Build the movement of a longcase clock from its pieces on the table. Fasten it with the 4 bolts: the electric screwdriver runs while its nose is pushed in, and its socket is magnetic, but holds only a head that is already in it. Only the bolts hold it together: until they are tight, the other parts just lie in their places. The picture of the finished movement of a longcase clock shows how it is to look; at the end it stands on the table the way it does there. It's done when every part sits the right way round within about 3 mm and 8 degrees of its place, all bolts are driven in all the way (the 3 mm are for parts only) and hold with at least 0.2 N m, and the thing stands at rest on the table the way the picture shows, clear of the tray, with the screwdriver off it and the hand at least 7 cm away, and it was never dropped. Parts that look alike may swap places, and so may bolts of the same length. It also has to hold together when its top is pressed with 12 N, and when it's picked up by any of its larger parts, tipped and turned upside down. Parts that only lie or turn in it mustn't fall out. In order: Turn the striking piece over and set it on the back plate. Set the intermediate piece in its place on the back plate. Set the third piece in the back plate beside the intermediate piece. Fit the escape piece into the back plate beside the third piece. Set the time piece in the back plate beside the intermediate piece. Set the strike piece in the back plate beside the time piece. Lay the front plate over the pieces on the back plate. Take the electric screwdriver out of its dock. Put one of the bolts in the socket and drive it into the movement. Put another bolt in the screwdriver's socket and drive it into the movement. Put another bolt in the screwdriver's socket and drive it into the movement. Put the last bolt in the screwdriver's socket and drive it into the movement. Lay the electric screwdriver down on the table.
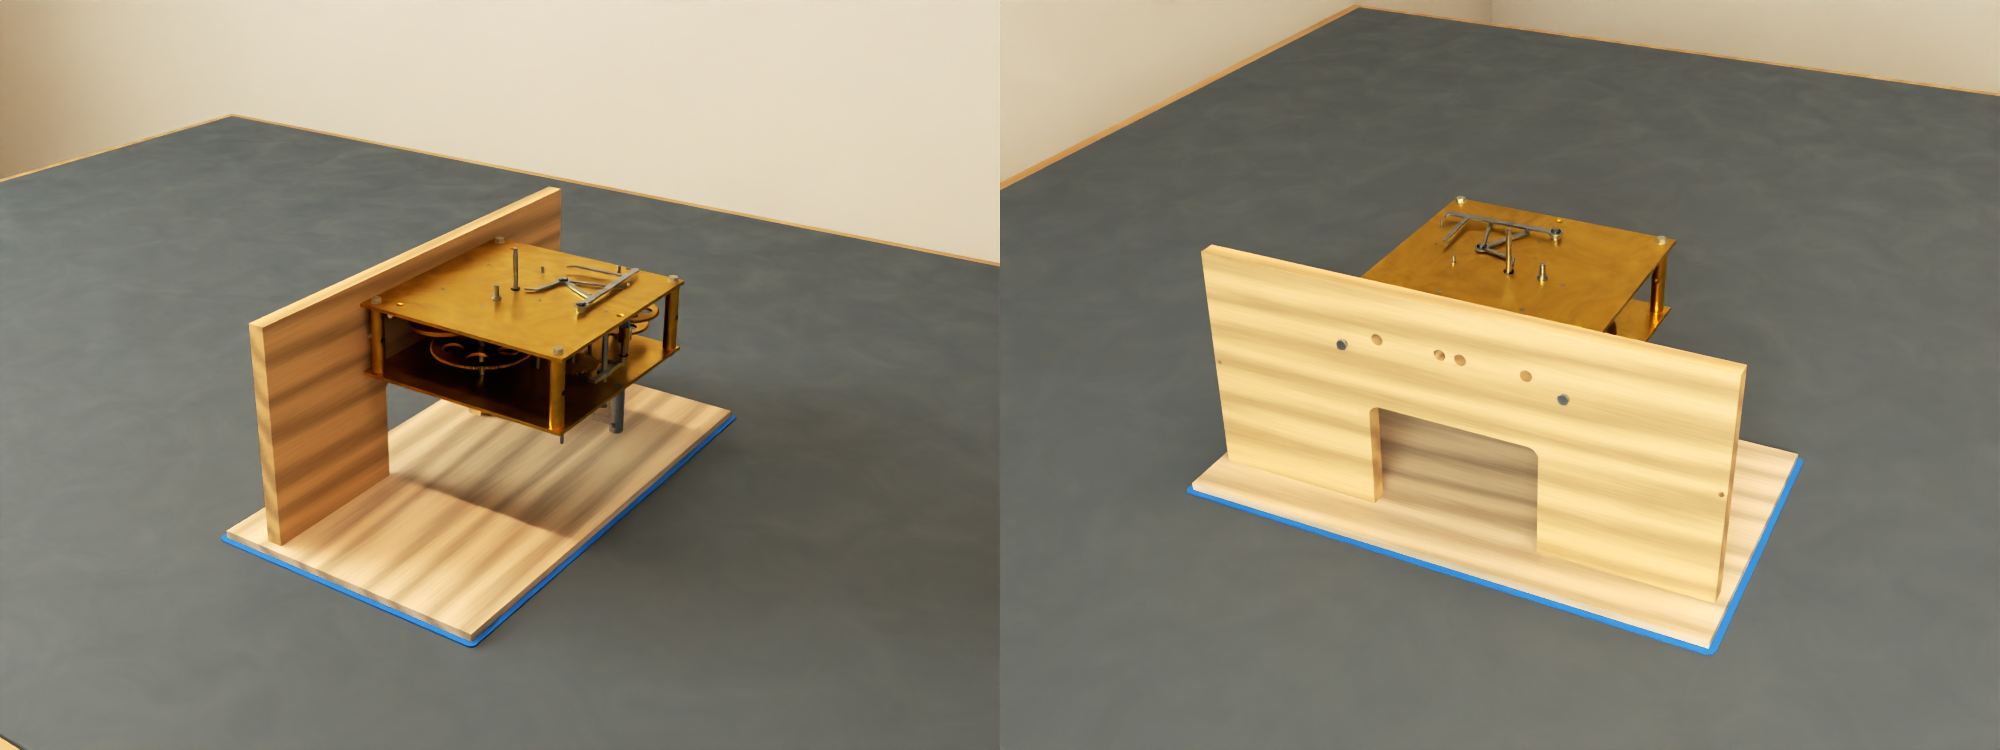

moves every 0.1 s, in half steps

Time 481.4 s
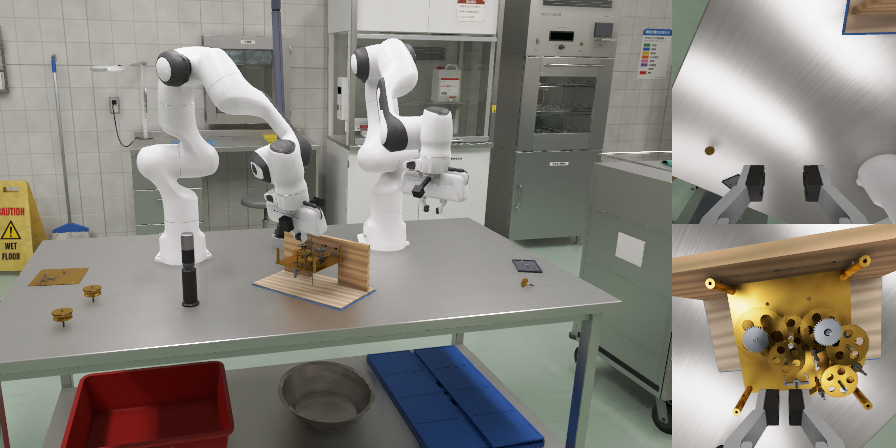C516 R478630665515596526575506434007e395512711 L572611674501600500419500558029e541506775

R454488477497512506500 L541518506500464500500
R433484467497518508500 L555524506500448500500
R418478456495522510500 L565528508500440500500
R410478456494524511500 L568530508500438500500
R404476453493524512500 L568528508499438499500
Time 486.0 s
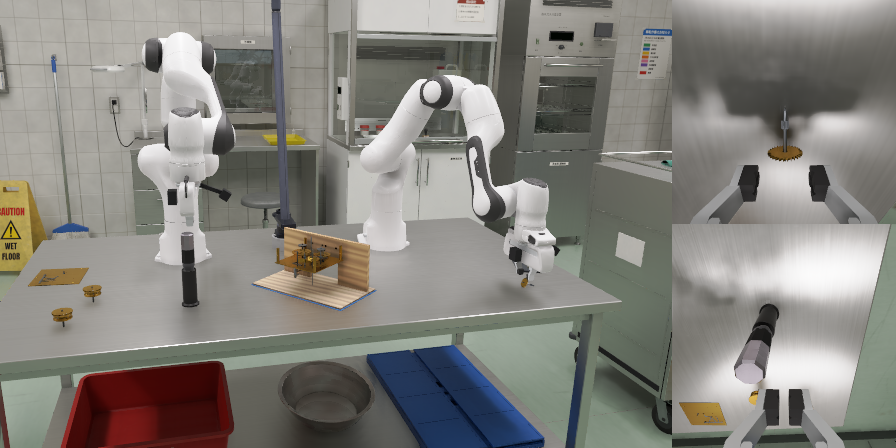C516 R407611631500600500518500402007e380505733 L646662682500600500531500405038e593529744

L500522500
L500522500
L499520499
L500518500
L500512500
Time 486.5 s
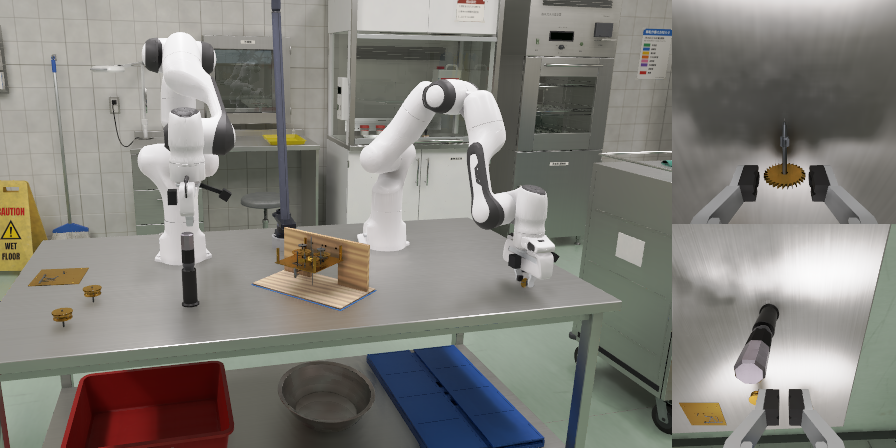C516 R407611631500600500518500402007e380505733 L646668682500600499531499405038e595533742

hold
hold
hold
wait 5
L500500500500500500492
hold
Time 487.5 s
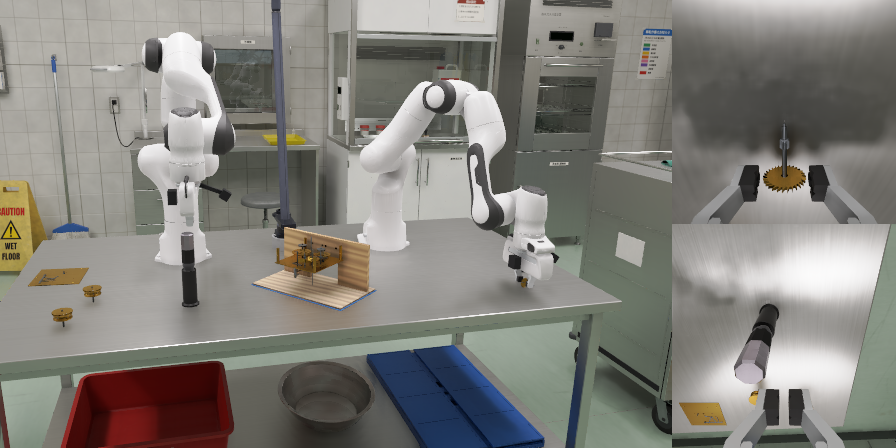C516 R407611631500600500518500402007e380505733 L646668682500600499531499405031e595533742

hold
L500500500500500500492
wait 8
L500498500
L500488500
L500476500
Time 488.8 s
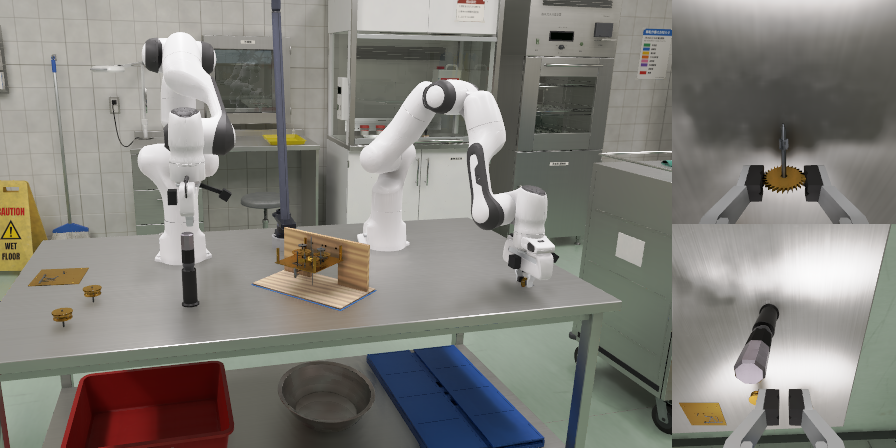C516 R407611631500600500518500402007e380505733 L646667682500600499531499405030e595532742

L499466499
L499466499
L500470500
L501480501
L500490500
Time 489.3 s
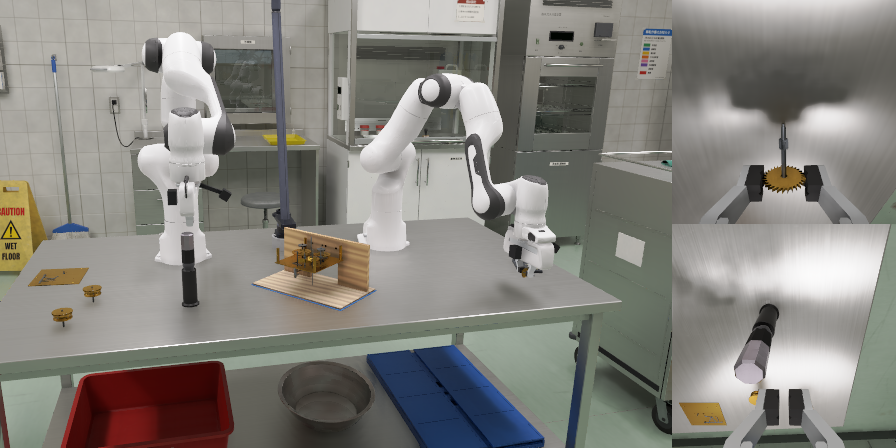C516 R407611631500600500518500402007e380505733 L646659682500600499531499405030e591528745

hold
L500500500
hold
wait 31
R507500499503502500504 L493498498500502500500
R524502499510508496500 L479492495499508501500e498492510
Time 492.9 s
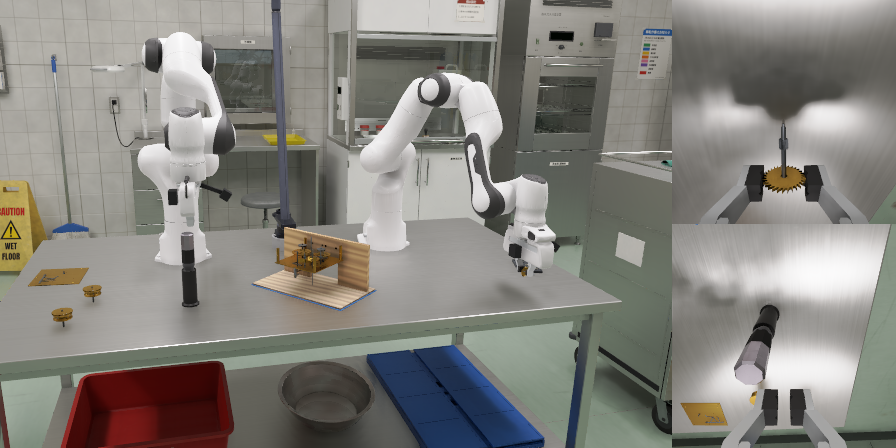C516 R408611631500600501517501402009e380505733 L646659682500600499531499405030e591528745

R548508499519518494500 L459484489497518503500
R574512500529528490500 L437476485496528504500
R593514500537534487500 L416472477496538507500
R606514499543538484500 L407466474494542508500
R612514497546540485500 L405464474493542510500
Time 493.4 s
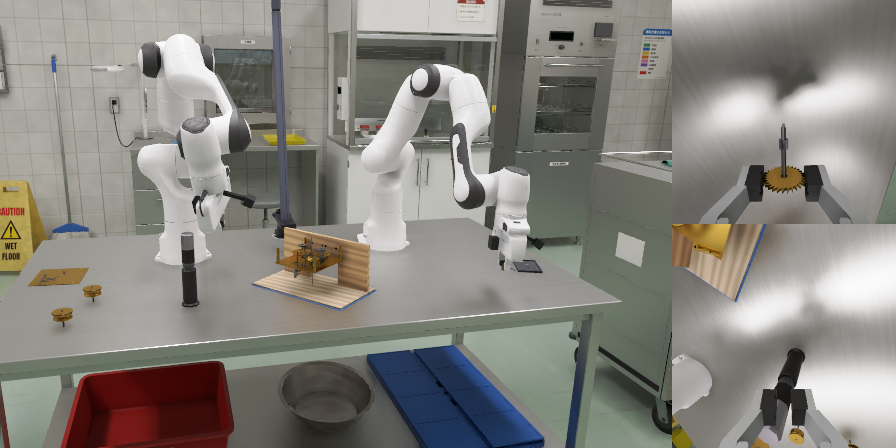C516 R430614630514595529490530405011e382508716 L626652677495600495501495400030e585522749

R613510493547540486500 L402464474491544508500
R615504491551538488500 L399464474491544508500
R614498490555536492500e513552397 L400464473490544507500
R611492487557536496500 L402462474490542507500
R610488482558534498500 L402462474490542507500
